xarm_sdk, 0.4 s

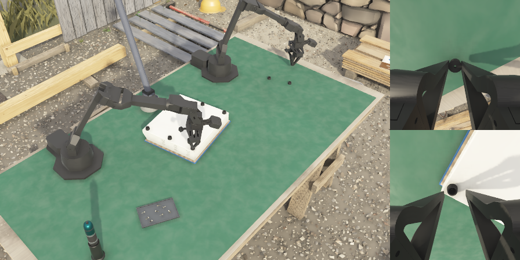R 412 -110 89, -5 4 -100, -73 68 6, 34. L 338 780 33, 2 -2 -100, -77 64 -3, 18. Camera 1256 -977 1271, -51 53 -67, 73 69 -1
right.set_servo_cartesian([411.6, -110.4, 88.9, 176.3, 0.0, -132.6])
right.set_gripper_position(433)
left.set_servo_cartesian([338.0, 779.5, 32.8, -178.0, -0.2, -129.5])
left.set_gripper_position(235)

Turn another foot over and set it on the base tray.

right.set_servo_cartesian([400.6, -103.5, 119.9, 157.3, 6.3, -127.6])
right.set_gripper_position(432)
left.set_servo_cartesian([337.4, 711.9, 63.7, -168.0, -2.7, -126.4])
left.set_gripper_position(180)
